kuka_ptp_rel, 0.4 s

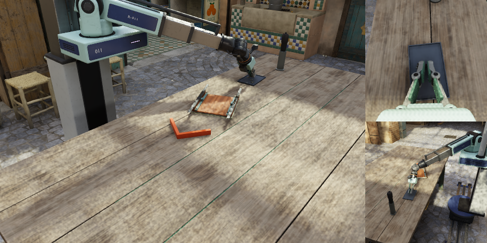R joints -45 73 117 117 38 -49 114, 519 613 33, -1 65 -76, 100 1 0, 6. Torso joints 680. Base. Camera 1292 -750 610, -60 63 -50, 73 68 0

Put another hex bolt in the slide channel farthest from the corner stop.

PTP_REL {A1 -1.82, A2 -0.40, A3 -0.1, A4 -0.1, A5 -4.40, A6 5.79, A7 10.04}
GRIP(5.4)
